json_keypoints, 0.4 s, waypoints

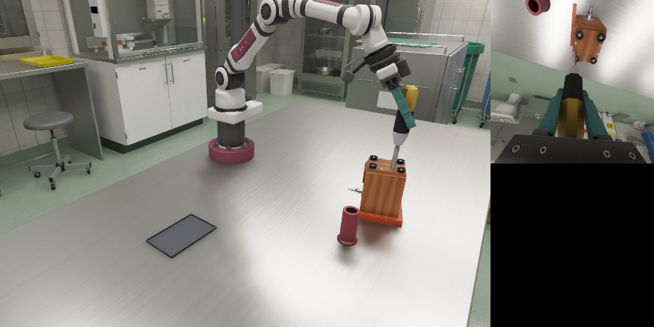R 600 -99 280, 50 14 -85, -28 96 0, 33. Camera 745 -935 530, -53 73 -43, 81 59 0
{"arm": {"points": [540.3, -116.4, 382.3, 607.7, -124.7, 279.8, 592.9, -73.4, 279.8]}}

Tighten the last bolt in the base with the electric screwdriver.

{"arm": {"points": [541.2, -117.1, 373.1, 604.5, -109.4, 270.9, 598.8, -89.7, 270.9]}}
